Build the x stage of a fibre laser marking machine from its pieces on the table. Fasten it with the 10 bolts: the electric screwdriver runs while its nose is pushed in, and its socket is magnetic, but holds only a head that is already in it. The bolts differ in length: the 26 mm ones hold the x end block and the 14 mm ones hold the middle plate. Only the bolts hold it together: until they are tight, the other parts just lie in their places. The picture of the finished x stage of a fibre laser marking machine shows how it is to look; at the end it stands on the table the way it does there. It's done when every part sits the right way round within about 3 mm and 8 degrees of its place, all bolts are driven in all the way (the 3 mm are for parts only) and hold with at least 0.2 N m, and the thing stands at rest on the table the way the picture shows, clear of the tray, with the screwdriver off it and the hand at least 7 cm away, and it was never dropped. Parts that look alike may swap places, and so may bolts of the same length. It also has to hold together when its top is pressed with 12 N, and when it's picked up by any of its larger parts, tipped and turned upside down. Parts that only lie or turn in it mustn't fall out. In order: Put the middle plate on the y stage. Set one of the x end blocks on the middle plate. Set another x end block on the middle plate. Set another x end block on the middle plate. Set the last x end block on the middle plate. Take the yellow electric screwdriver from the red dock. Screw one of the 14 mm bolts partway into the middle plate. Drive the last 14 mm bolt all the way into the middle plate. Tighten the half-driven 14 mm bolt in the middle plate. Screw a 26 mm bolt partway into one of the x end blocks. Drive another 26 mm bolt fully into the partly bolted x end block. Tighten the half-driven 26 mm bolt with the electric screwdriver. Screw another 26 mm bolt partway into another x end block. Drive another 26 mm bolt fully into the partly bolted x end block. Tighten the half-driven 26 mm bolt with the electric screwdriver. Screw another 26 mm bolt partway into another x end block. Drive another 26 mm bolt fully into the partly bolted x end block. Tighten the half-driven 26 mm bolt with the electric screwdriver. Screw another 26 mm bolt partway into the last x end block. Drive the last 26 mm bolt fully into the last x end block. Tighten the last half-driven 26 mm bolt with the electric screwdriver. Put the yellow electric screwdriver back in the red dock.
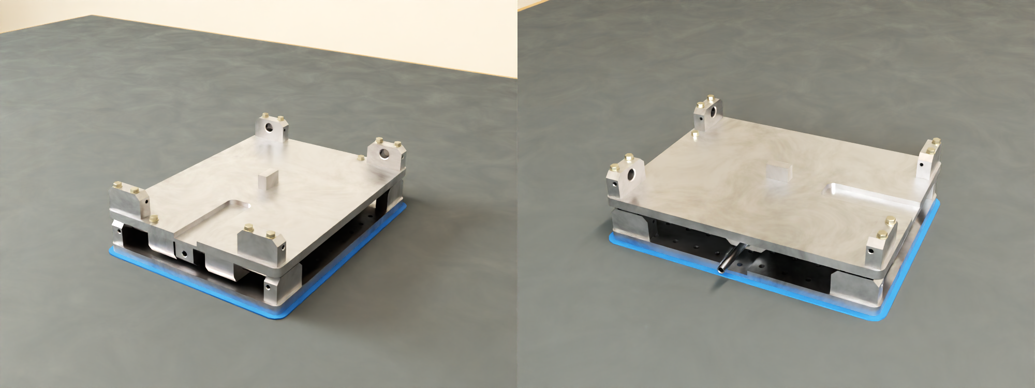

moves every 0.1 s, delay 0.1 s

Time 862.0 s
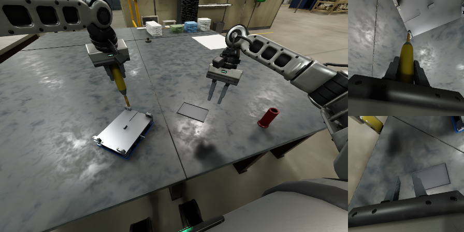C548 R540580343481594470415500553030e597544306 L445563359485595528412501453034e420506280 E482547

hold
hold
hold
L500501500
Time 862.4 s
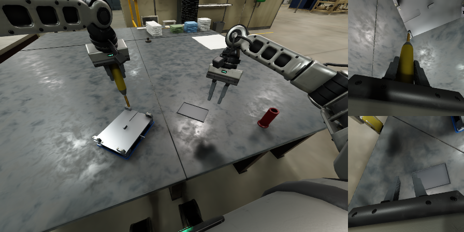C548 R540580343481594470415500553030e597544306 L445563359485595528412501453034e420506280 E482547

L500499500
L500499500
hold
hold
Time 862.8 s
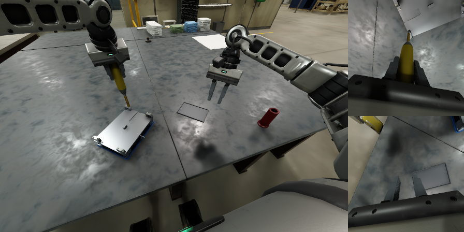C548 R540580343481594470415500553030e597544306 L445562359486595528412500453034e420506280 E482547

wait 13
L500502500
L500504500
L500505500
hold
L500504500
hold
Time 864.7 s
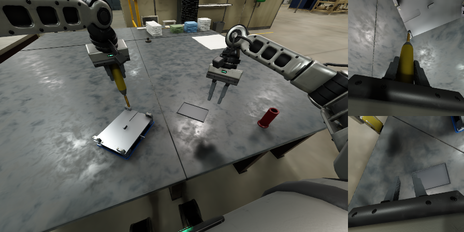C548 R540580343481594470415500553030e597544306 L445563359485595528412500453034e420506280 E482547

hold
hold
L500504500
hold
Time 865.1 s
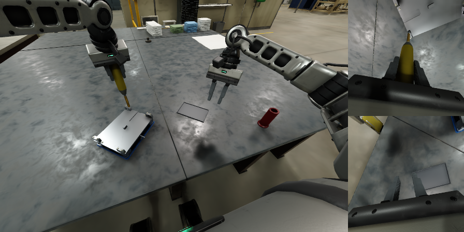C548 R540580343481594470415500553030e597544306 L445563359485595528412500453034e420506280 E482547

L500504501
hold
L500504500
hold
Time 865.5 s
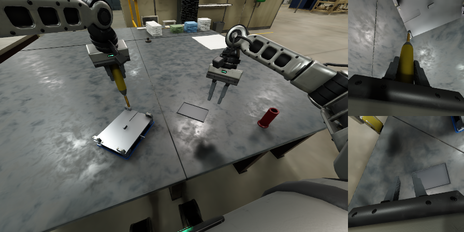C548 R540580343481594470415500553030e597544306 L445563359485595528412500453034e420506280 E482547

L499504500
hold
hold
L500504500
